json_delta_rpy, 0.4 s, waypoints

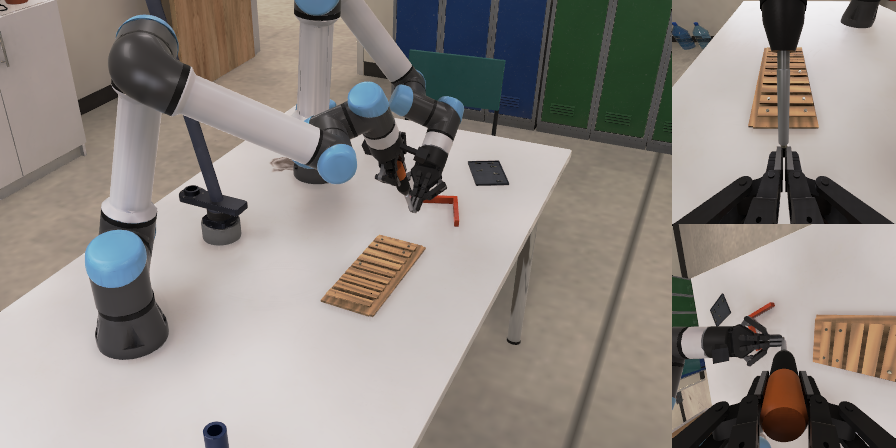R 434 125 222, 3 54 -84, -1 -84 -54, 33. L 438 248 76, -2 -76 -65, -100 2 1, 2. Camera 1014 -1300 1013, -40 76 -52, 89 45 -2

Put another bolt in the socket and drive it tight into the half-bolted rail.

{"right": {"position": {"x": -0.2, "y": -0.1, "z": 0.5}, "rotation": {"roll": 0.1, "pitch": 0.0, "yaw": 0.0}, "grip": 0.17}, "left": {"position": {"x": 1.0, "y": -5.7, "z": 6.4}, "rotation": {"roll": -0.2, "pitch": 0.0, "yaw": -0.1}, "grip": 0.00}}
